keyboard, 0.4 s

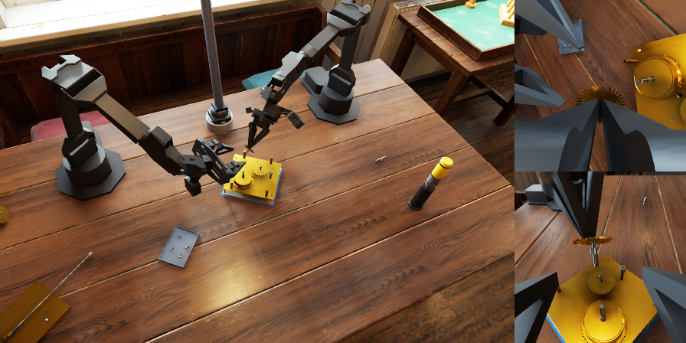R 1 825 698, 71 44 54, 61 0 -79, 60. L 45 816 742, -37 71 -60, 31 70 64, 2. Camera 1001, 6 78 62, 100 -7 0

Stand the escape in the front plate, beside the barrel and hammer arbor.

R> a25 f47 w1 k3 e1 j3 L> d7 f2 w15 e7 l11 x2
